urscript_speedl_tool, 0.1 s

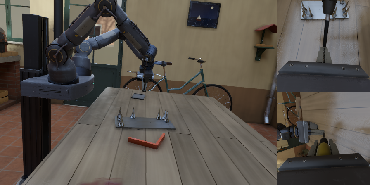R 64 203 1234, 2 71 70, 14 69 -71, 35. L 63 294 1337, -1 80 -60, -100 0 1, 1. Base. Camera 415, 2 23 97, 100 -9 0

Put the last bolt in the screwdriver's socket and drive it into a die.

speedl(in_tool([0.000, 0.000, 0.000, 0.00, 0.00, 0.00]), a=5) # right
rq_move(254) # right
speedl(in_tool([0.000, 0.000, 0.000, 0.00, 0.00, 0.00]), a=5) # left
rq_move(255) # left
set_base([0.000, 0.000, 0.00])
